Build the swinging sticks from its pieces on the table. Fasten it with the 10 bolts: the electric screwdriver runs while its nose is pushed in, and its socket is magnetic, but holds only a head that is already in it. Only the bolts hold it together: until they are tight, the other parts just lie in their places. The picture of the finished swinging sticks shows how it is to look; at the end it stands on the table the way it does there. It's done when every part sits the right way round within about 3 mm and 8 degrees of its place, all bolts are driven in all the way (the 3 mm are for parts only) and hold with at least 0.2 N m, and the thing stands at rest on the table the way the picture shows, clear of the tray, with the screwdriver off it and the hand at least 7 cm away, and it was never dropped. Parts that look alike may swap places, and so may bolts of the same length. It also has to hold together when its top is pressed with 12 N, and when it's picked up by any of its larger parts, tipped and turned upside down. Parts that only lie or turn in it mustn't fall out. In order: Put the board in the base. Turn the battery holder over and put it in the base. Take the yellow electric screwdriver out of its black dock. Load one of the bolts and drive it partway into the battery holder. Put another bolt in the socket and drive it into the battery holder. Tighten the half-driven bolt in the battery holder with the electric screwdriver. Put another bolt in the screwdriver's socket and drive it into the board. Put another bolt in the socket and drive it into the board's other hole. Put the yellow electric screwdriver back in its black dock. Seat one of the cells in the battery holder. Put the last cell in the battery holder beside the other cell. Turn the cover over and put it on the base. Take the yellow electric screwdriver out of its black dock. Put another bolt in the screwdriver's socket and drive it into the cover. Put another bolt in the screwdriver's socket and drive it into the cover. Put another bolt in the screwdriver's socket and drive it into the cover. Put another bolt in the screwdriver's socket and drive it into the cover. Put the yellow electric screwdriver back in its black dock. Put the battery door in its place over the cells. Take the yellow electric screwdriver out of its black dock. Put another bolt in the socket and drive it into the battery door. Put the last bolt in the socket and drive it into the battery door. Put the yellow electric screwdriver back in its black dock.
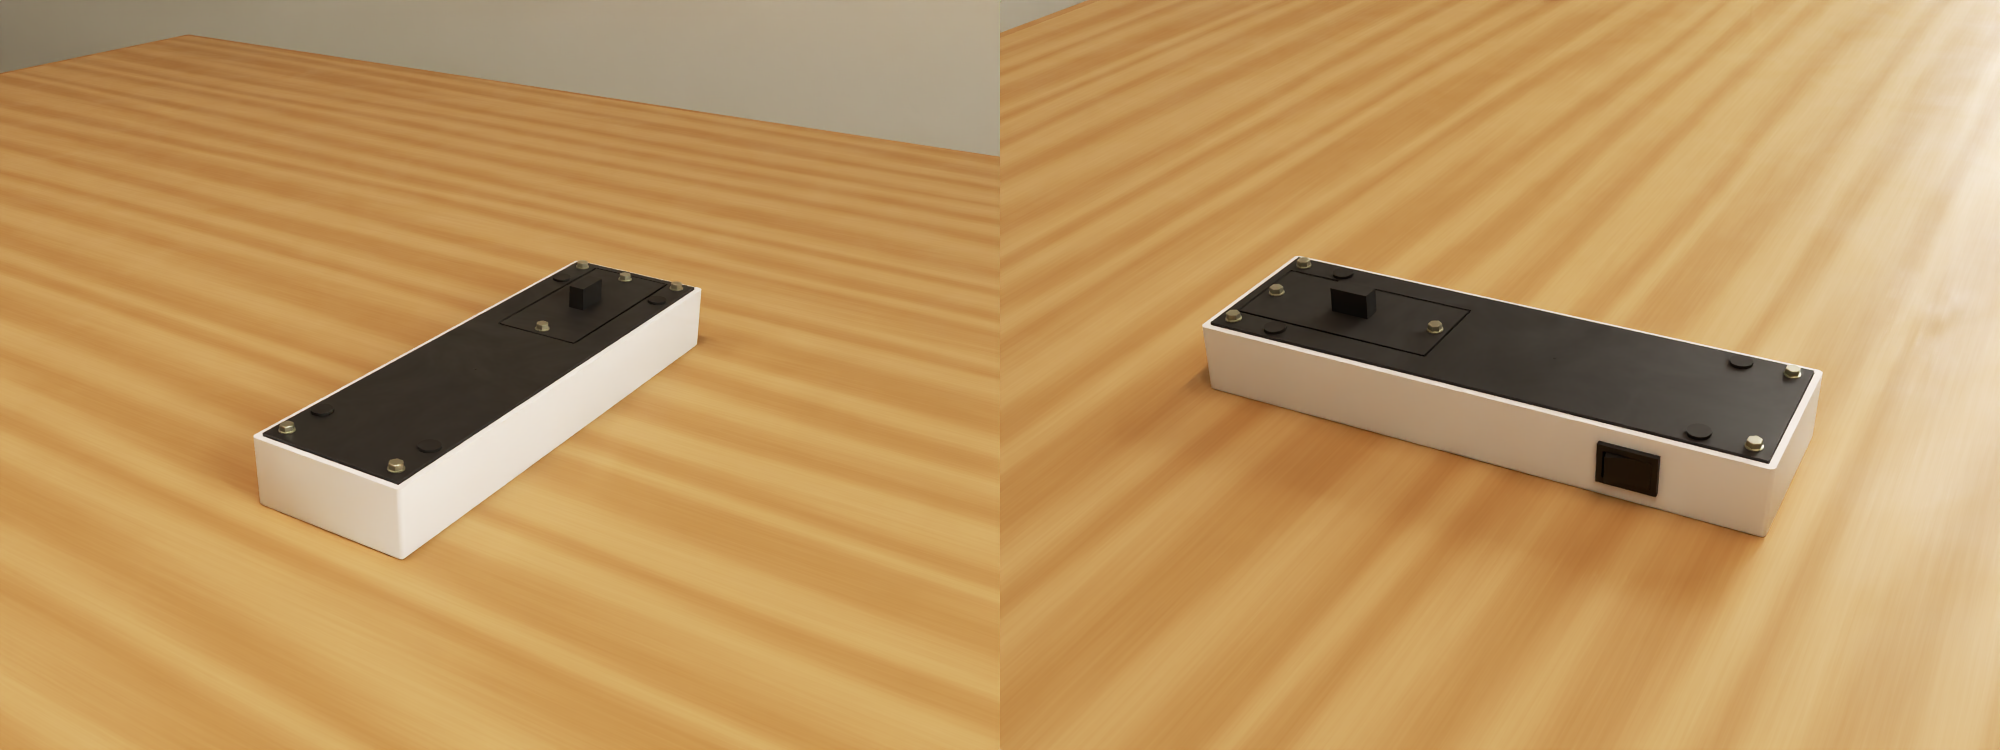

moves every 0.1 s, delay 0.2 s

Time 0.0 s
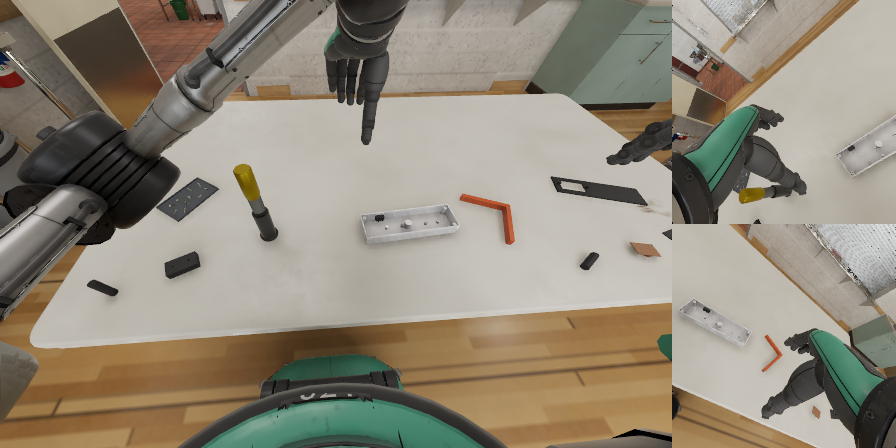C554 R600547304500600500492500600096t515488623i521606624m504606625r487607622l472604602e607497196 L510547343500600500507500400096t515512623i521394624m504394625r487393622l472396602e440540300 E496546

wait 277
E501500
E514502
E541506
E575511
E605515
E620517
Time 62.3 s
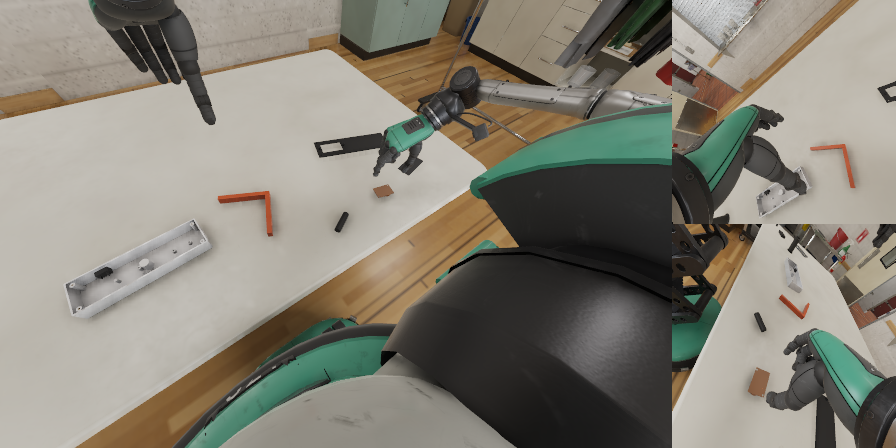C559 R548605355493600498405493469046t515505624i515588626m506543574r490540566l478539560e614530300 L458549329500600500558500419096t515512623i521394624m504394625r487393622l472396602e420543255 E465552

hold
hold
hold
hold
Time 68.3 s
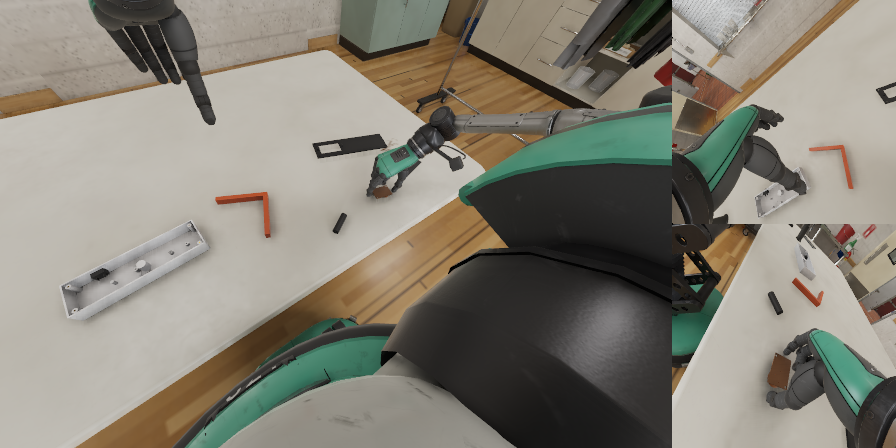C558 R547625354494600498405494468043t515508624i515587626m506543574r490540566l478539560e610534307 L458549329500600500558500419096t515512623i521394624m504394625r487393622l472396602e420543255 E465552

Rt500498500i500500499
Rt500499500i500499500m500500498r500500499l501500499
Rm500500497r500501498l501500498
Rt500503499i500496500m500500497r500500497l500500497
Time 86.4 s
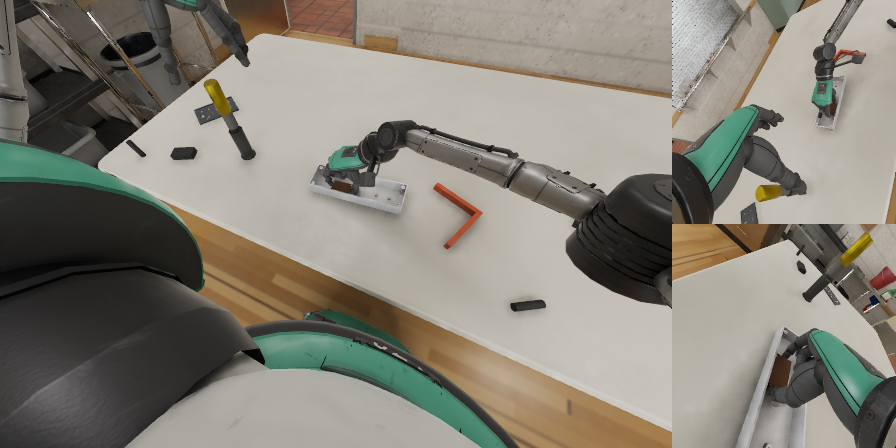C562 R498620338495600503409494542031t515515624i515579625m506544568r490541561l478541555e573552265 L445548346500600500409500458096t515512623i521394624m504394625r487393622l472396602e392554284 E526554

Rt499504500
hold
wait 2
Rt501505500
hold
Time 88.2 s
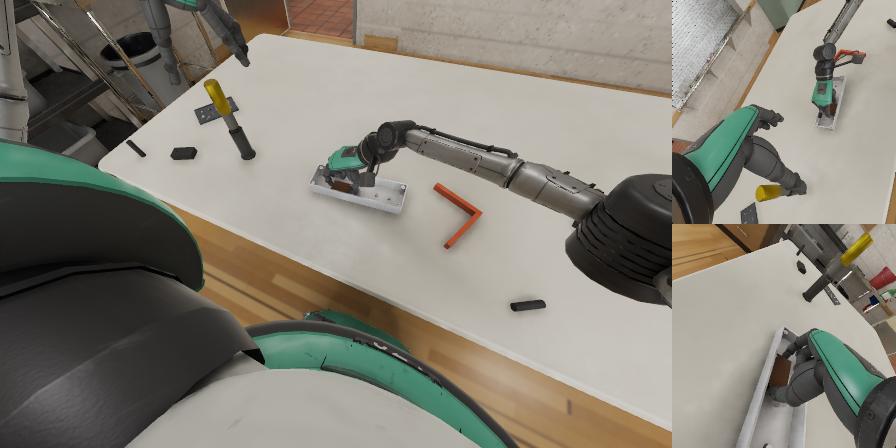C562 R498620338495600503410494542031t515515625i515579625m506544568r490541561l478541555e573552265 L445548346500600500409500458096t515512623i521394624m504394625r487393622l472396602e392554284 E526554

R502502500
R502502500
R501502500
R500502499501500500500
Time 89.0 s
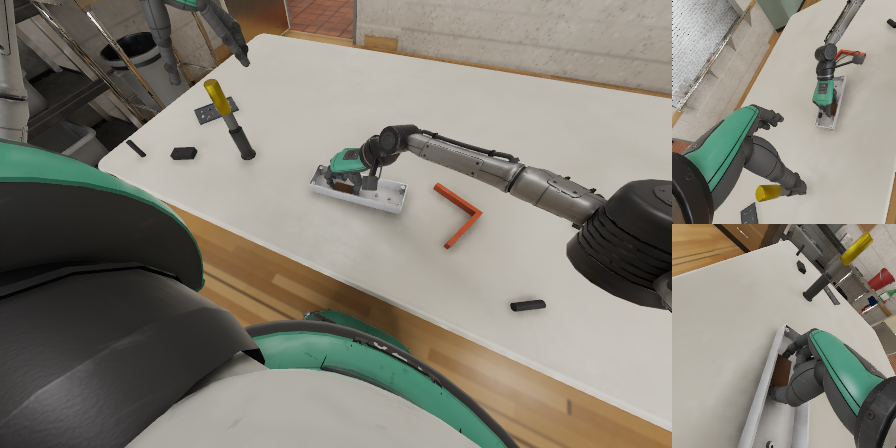C562 R499622338494600503410493542031t515515625i515579625m506544568r490541561l478541555e574553264 L445548346500600500409500458096t515512623i521394624m504394625r487393622l472396602e392554284 E526554

hold
hold
hold
hold
hold
Rt500504500
hold
hold
hold
Rt500504499
hold
hold
hold
Rt500503500i501497500
Rt500501500i500499500
Rt500499500i500501500
Rt500499500i500502500
Rt500498500i500502500
Rt500497500i500502500
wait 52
Lm500503500
Li498500500m500520498r500513502l500503502
Li496500500m500547483r500540494l502524507
Li495500500m502556459r502561468l506556494
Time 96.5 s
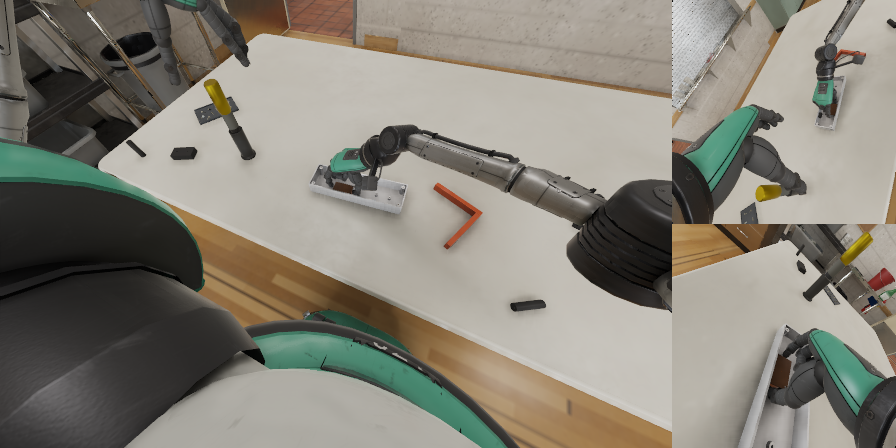C562 R499622338494600503410493542037t515511624i515582625m506544568r490541561l478541555e573553264 L445548346500600500409500458096t515512623i521394624m504394625r487393622l472396602e392554284 E526554

Lm502539454r503551450l507561465
Li498500500m502515468r502525457l504538454
Lr501505478l501509465
Rm500500501r500500501l500500501 Lm500500496l500500488
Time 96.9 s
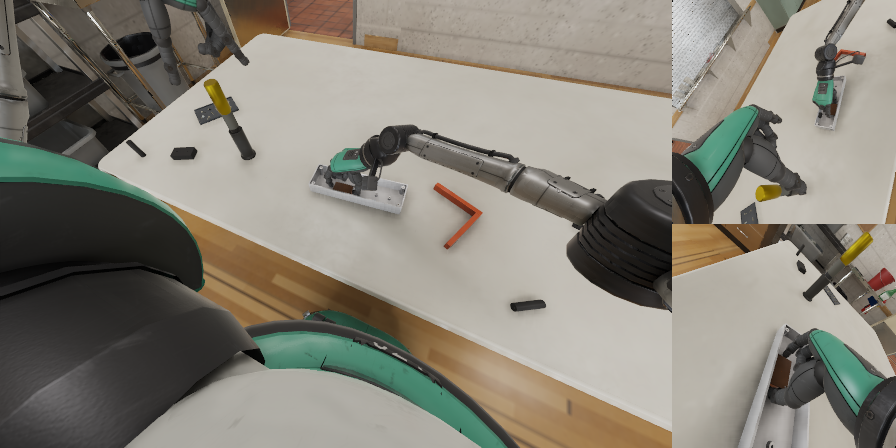C562 R499622338494600503410493542037t515511624i515582625m506544568r490541561l478541555e574553264 L445548346500600500409500458072t515512623i516395624m506454588r489456592l477452596e392554284 E526554

Rm500500503r500500502l500500502 Lr500499495l501499496
Rm500500504r500499503 Lm500500499r500499496l501499497
Rm500500504r500499503l500500502
Rr500499503
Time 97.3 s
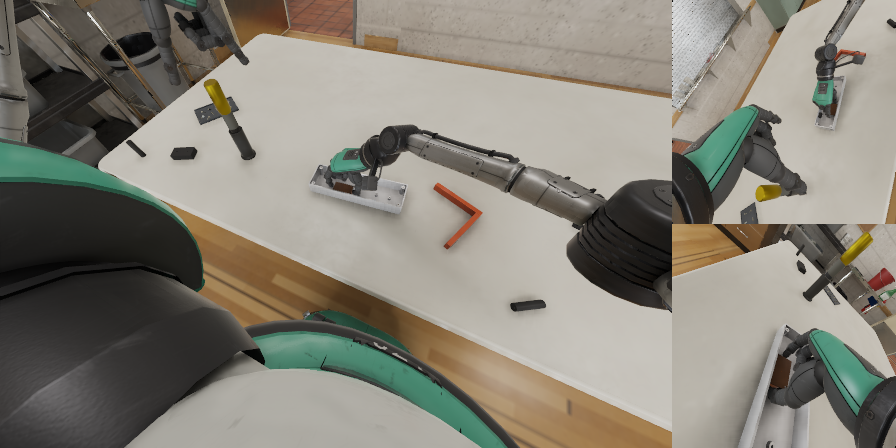C562 R499622338494600503410493542037t515511624i515582625m506544570r490541562l478540556e573553264 L445548346500600500409500458072t515512623i515394624m506456575r490460570l479462562e392554284 E526554

Rm500500502 Lr500500499
hold
R501499500l501499501
R501496500 L501500504500499500500
R500491500 L503500508500496500500t500498501i500502501
R500483499 L507501516500493500500t500497501i500503501
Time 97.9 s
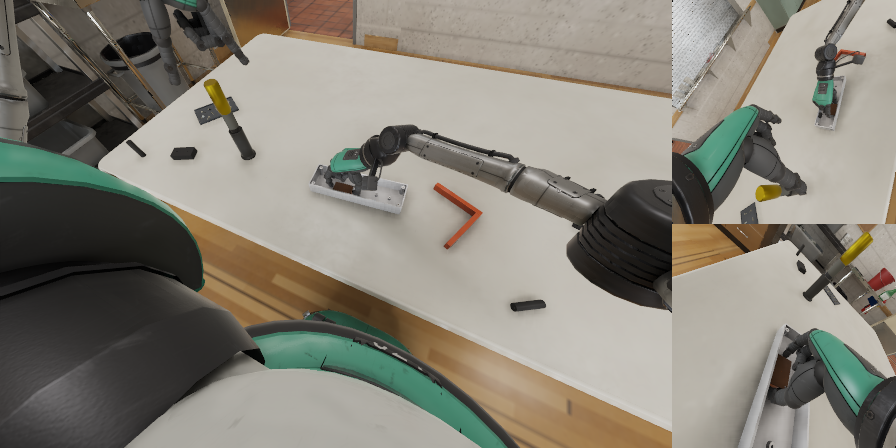C562 R499622338494600503410493542037t515511624i515582625m506543574r490540566l478540558e574553264 L445548346500600500409500458072t515512623i515394624m506456574r490460566l479461559e392554284 E526554

R502476498l500499501e509485502 L510503522500489500500t500486503i500513503m500500498r500500498l500500499
R507471496500501500500 L512504527501486500500t500474504i500525504m500500497r500500497l500500497
R513470492499502500500 L514504530501483500500t501469503i501529503m500500497r500500497
R522472487499504500500 L515504528501482500500t501471500i501525499m500500497r500500497l501500497
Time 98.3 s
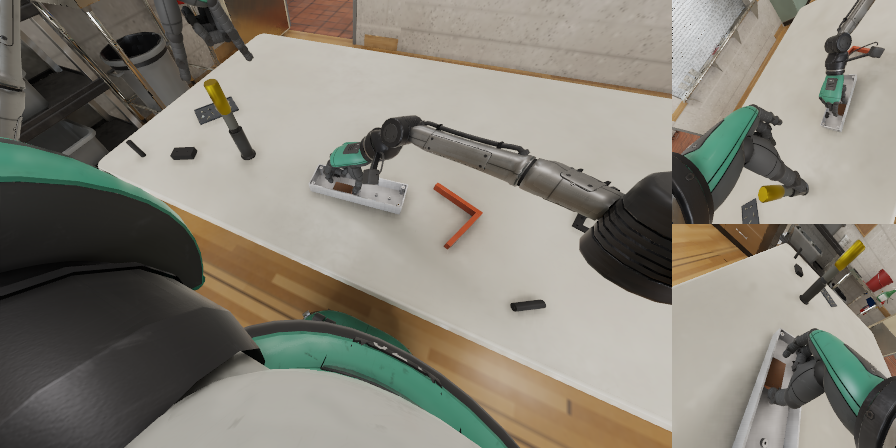C562 R499617338494600504410493542037t515511624i515582625m506543574r490540566l479540559e576550265 L447548351500600500412500453068t515510624i516398625m506456574r490460566l479461559e391550286 E526554

R530476482499505500500e536480485 L515504525501482500500t500511498i499484497m500500503r500500502l500500502e498472505
R536480478499507500500 L514504520501482499500t499511497i498483497r500500502l500500503
R539481476499507500500 L514504517501482499500t499501498i499493498
R540482475499508500500 L515504513501482499500t500480498i500516498r500500502
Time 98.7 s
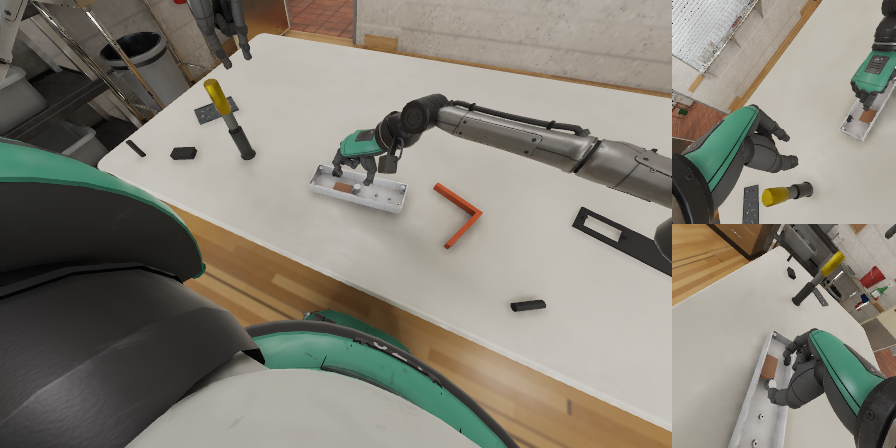C562 R507605333494600504412493547037t515511624i515582625m506543574r490540566l478539560e587542261 L453550363499600499427499432019t516478627i516432629m506456571r490460563l479461556e390538288 E526554

R540481476499508499500e535482470 L515504509501482500500t500498499i500500499r500500501
R540482476498508499500 L514504503501482500500t500504499i500497498
R540481476498507500500 L513504498501482500500t500511499i500491498
R540482476499507500500e527487463 L512504494501482500500i500496499
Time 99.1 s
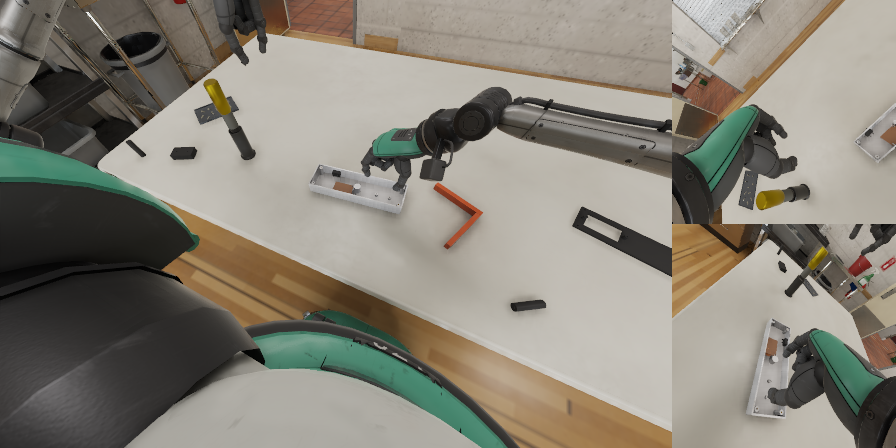C561 R525595329495600504417494556037t515511624i515582625m506543574r490540566l478539560e606533255 L461550374500600500446500416019t515476625i515428627m506456574r490460566l479461559e397538298 E526554

R541482475499507499500 L512504490500482500500t500503500
R541482475499508499500 L512504486500482500500
R540483476498508499500 L511504482500483500500
R540482476498508500500 L510504481500484500500
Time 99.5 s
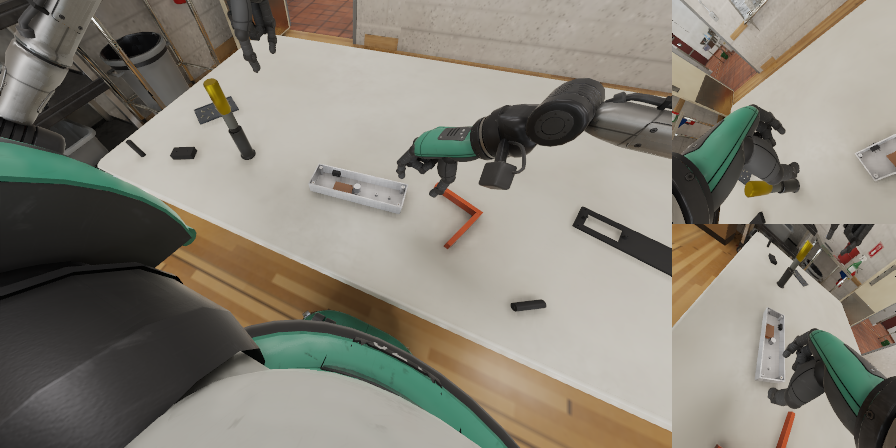C561 R541587319496600504424494564037t515511624i515582625m506543574r490540566l478539560e617527240 L466551372501600500469501405034t515487624i515419625m506456574r490460566l479461559e399540300 E526554

R540481476499507500500e513493456 L509503481500486500500
R541481476499507499500 L507502485499490501500
R541482476498507499500 L504501489499494501500
R541482476498508499500
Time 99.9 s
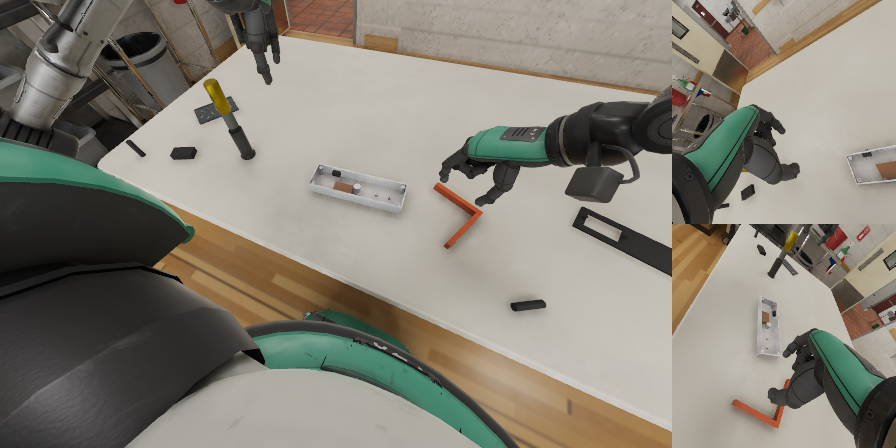C561 R555581310496600503430495572037t515511624i515582625m506543574r490540566l478539560e624525222 L470553366501600501489501401035t515487624i515419625m506456574r490460566l479461559e401542302 E526554

R541482476499508500500 L500501498500499500500
R541481476499507500500 L500500500
R541481476499507500500
R542481476498508499500
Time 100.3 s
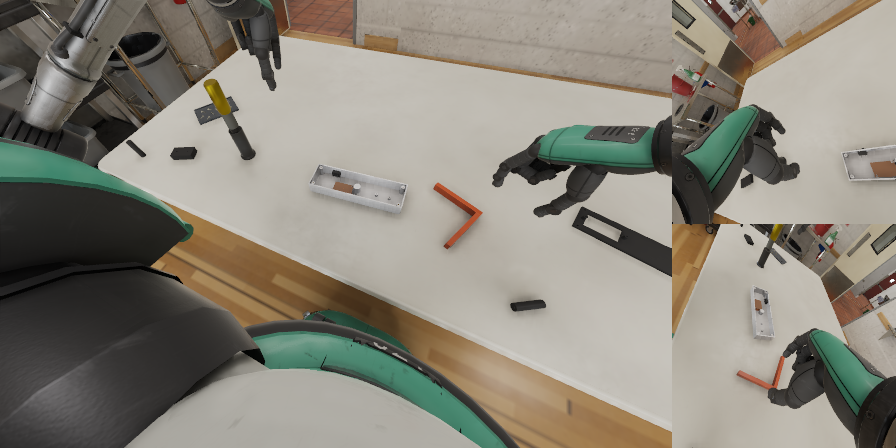C562 R571575294497600503440496580037t515511624i515582625m506543574r490540566l478539560e623527198 L469556357500600500497500400035t515487624i515419625m506456574r490460566l479461559e399545297 E526554

R542481476498508499500
R541481476499507499500
R541481477499507500500
R541482476499508500500
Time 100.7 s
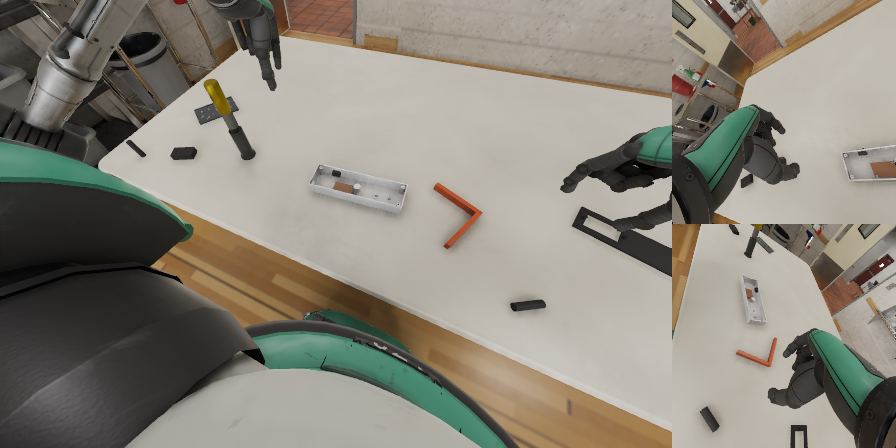C562 R587567284498600502448497586037t515511624i515582625m506543574r490540566l478539560e621527183 L469556357500600500497500400035t515487624i515419625m506456574r490460566l479461559e399545298 E526554

R540482475499508500500
R540482475499508499500
R540482476498507499500e493506484
R540482476498507499500 Le499499500
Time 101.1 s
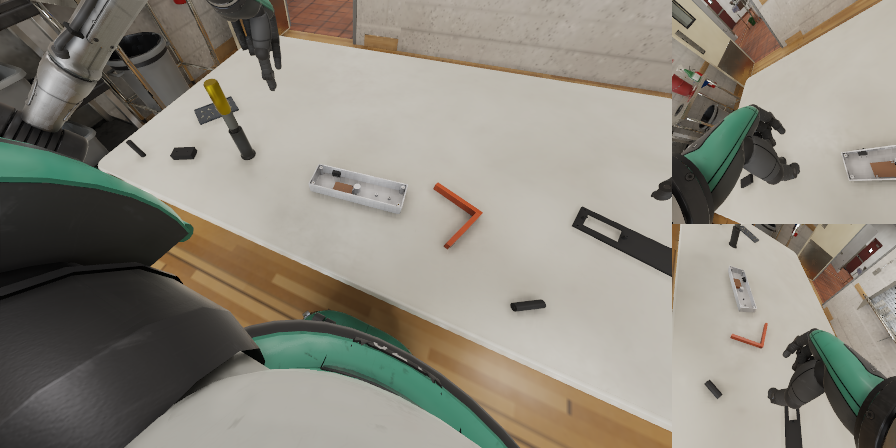C562 R601561276498600502457497590037t515511624i515582625m506543574r490540566l478539560e617528171 L469556357500600500497500400035t515487624i515419625m506456574r490460566l479461559e399545297 E526554

R540482476499508500500e494505489
R537482478499507500500
R532486480499506500500
R523488487499504499500
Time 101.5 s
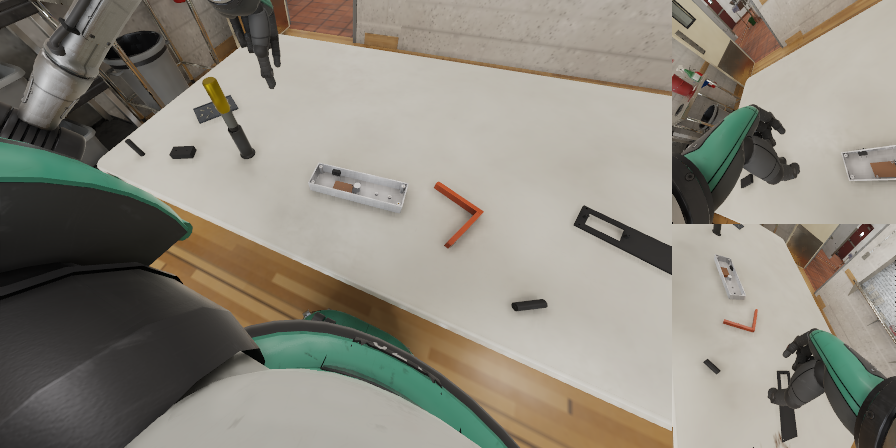C561 R620551271499600500466499594037t515511624i515582625m506543574r490540566l478539560e617527169 L472553362500600500497500400035t515487624i515419625m506456574r490460566l479461559e402542302 E526554

R515493491499503499500
R507497496
R503498498500501500500
R500499500
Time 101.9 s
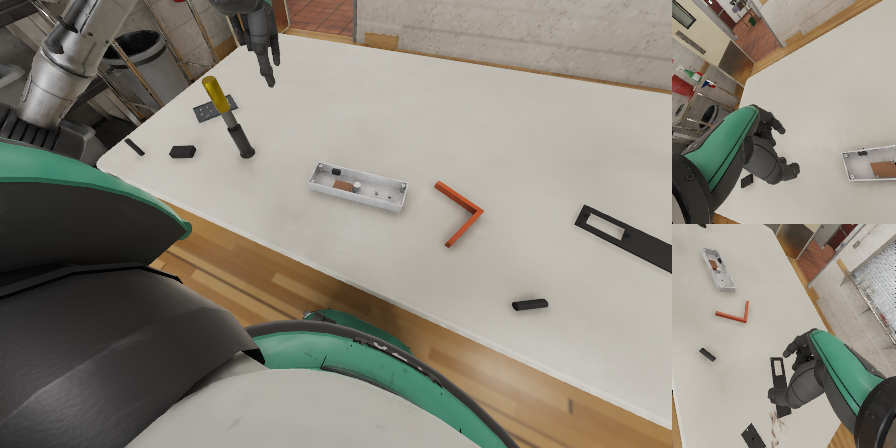C561 R632544263499600500474500596037t515511624i515582625m506543574r490540566l478539560e616527168 L471552362500600500497500400035t515487624i515419625m506456574r490460566l479461559e402542303 E526554

hold
hold
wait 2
R500500500 B499503500
B498509500
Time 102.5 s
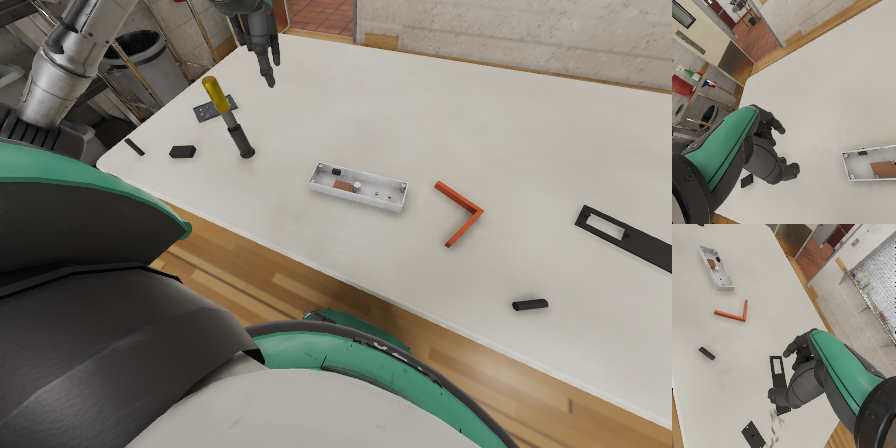C561 R633544263499600500475500597037t515511624i515582625m506543574r490540566l478539560e616527168 L471553362500600500497500400035t515487624i515419625m506456574r490460566l479461559e402542302 E526554

B497517500
B496524500
B494530500
B492536500
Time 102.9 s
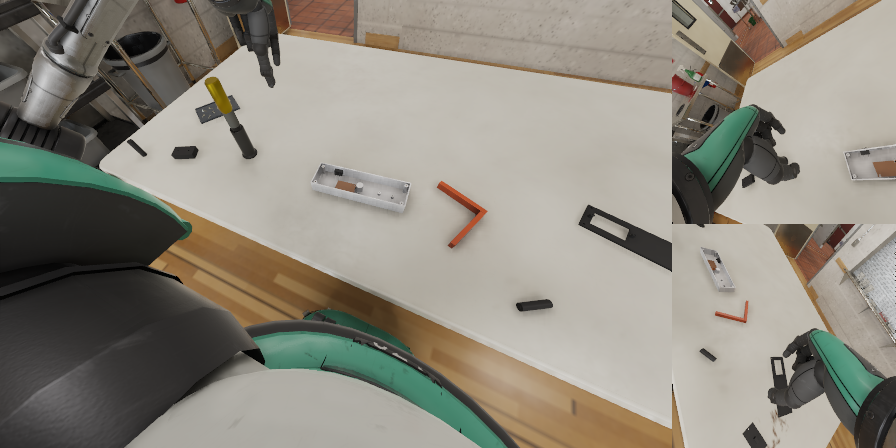C561 R628547264499600500474500597037t515511624i515582625m506543574r490540566l478539560e611529169 L466555362500600500498500400035t515487624i515419625m506456574r490460566l479461559e396545303 E526554

B491542500
B490547500
B490551500
B489555500
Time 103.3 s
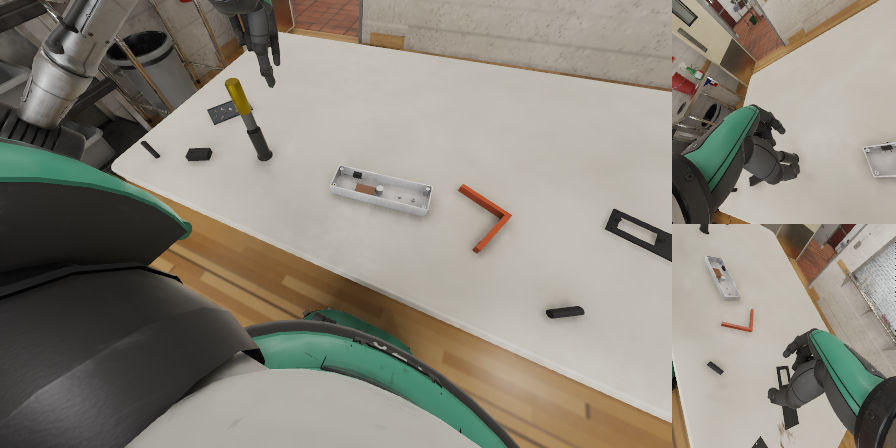C561 R626547265499600500475500597037t515511624i515582625m506543574r490540566l478539560e609529170 L465555364500600500497500400035t515487624i515419625m506456574r490460566l479461559e395545306 E526554

B489558500
B488559500
B488560500
B487560500
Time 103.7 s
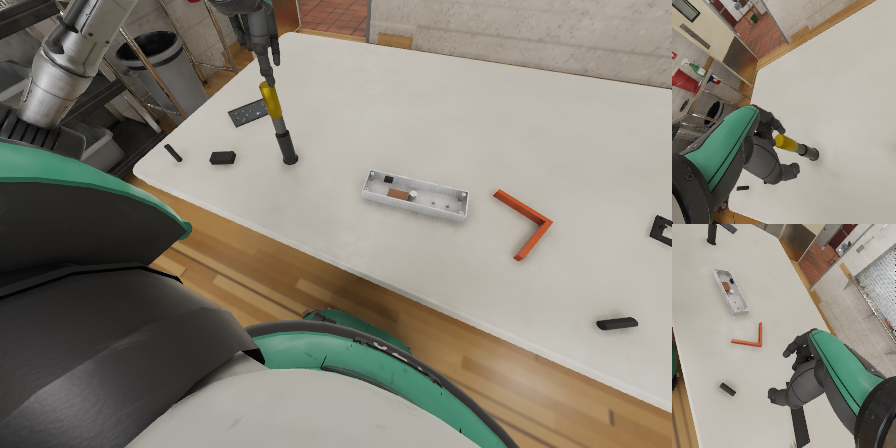C562 R625547265499600500474500597037t515511624i515582625m506543574r490540566l478539560e609530170 L463555363500600500498500400035t515487624i515419625m506456574r490460566l479461559e394545303 E526554

B488560500
B488558500
B489556500
B490552500
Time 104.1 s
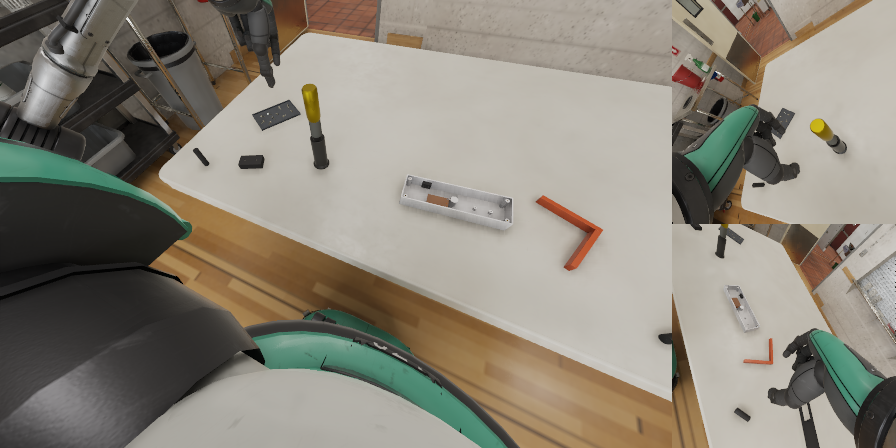C561 R626545266499600500474500597037t515511624i515582625m506543574r490540566l478539560e610528170 L464554364500600500498500400035t515487624i515419625m506456574r490460566l479461559e395543304 E526554

L501499499 B491548499
B491543499
B492538500
B494532501
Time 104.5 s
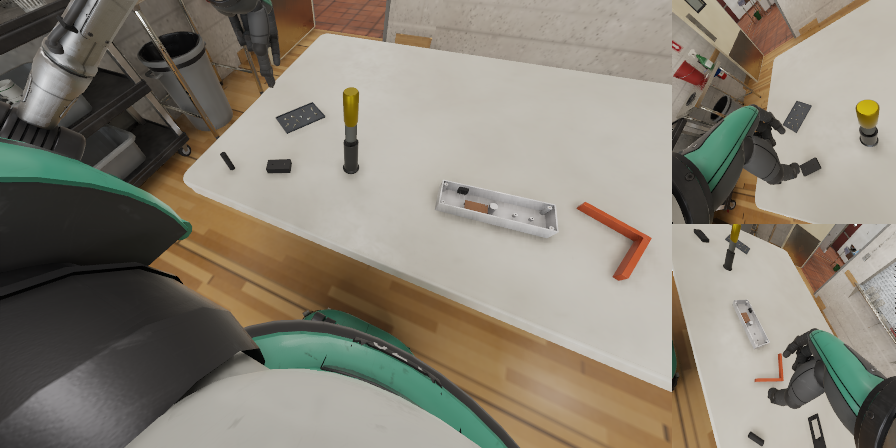C561 R628543263499600500475500597037t515511624i515582625m506543574r490540566l478539560e611526167 L466552362500600500497500400035t515487624i515419625m506456574r490460566l479461559e397542302 E526554

B495525500
B496518500
B497511500
hold
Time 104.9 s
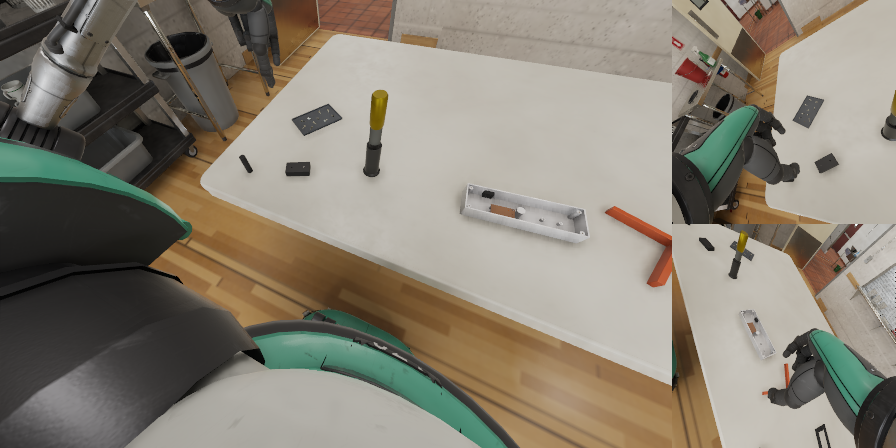C561 R629544268499600500475500597037t515511624i515582625m506543574r490540566l478539560e613527172 L468553366500600500497500400035t515487624i515419625m506456574r490460566l479461559e399543307 E526554

hold
hold
hold
hold
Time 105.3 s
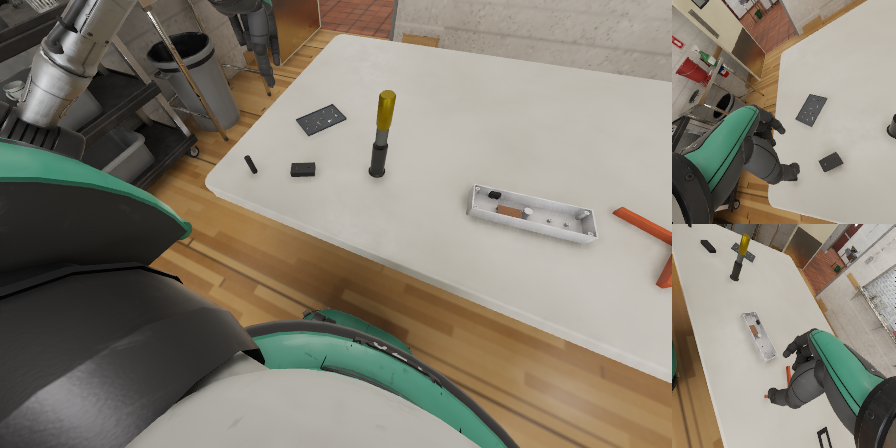C561 R628543266499600500474500597037t515511624i515582625m506543574r490540566l478539560e613526170 L467552364500600500498500400035t515487624i515419625m506456574r490460566l479461559e398542304 E526554

hold
hold
hold
hold
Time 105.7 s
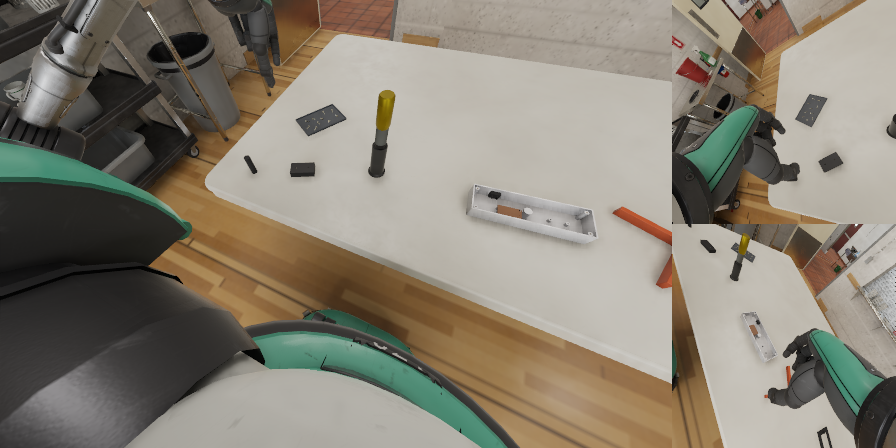C561 R628543266499600500474500597037t515511624i515582625m506543574r490540566l478539560e612526170 L467552364500600500498500400035t515487624i515419625m506456574r490460566l479461559e397541304 E526554

hold
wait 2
L500503500
L500508500
L500519500
